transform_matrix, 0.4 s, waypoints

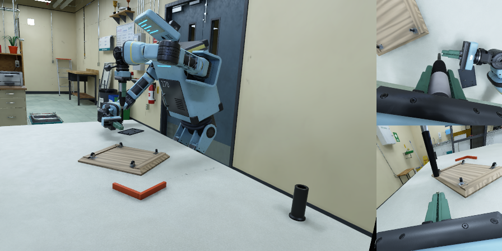R 452 90 80, -17 97 -16, 99 17 0, 2. L 454 112 265, -1 1 -100, 0 -100 -1, 31. Base. Camera 966 1506 419, -55 -81 -20, -83 55 6
right matrix: -0.029 0.986 -0.166 0.452 0.156 0.169 0.973 0.090 0.987 0.002 -0.158 0.080; gripper: 0.002
left matrix: 1.000 -0.001 -0.010 0.454 -0.001 -1.000 0.007 0.112 -0.010 -0.007 -1.000 0.265; gripper: 0.031
base: 0.000 0.000 0.000

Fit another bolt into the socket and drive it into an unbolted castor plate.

right matrix: -0.029 0.986 -0.167 0.451 0.157 0.169 0.973 0.090 0.987 0.002 -0.159 0.079; gripper: 0.000
left matrix: 1.000 -0.001 -0.010 0.457 -0.001 -1.000 0.002 0.099 -0.010 -0.002 -1.000 0.262; gripper: 0.000
